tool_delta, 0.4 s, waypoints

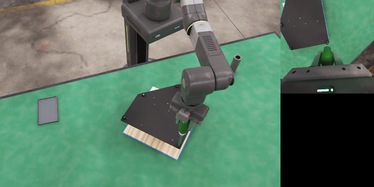R 150 762 416, 0 100 -3, 82 -1 -57, 36. Camera 1057, 0 81 58, 100 0 0

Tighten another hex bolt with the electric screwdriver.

R501500508500500500490
